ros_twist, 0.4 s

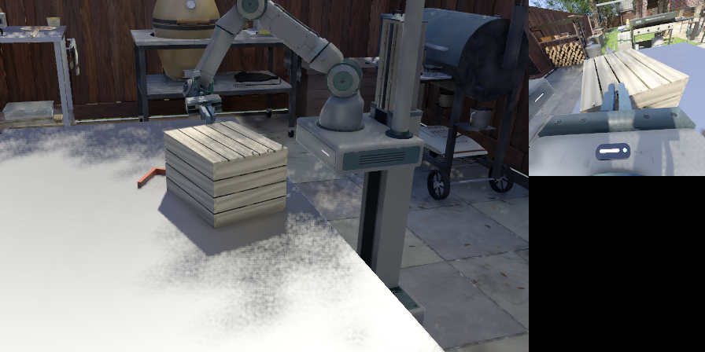R 505 -15 211, -2 99 -16, 100 0 -7, 6. Base. Camera 855 1555 662, -30 -88 -37, -95 31 2

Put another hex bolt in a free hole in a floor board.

twist: {linear: {x: 0.003, y: -0.007, z: -0.003}, angular: {x: 0.00, y: 0.00, z: 0.00}}
gripper: {position: 0.000}
cmd_vel: {linear: {x: 0.000, y: 0.000}, angular: {z: 0.000}}
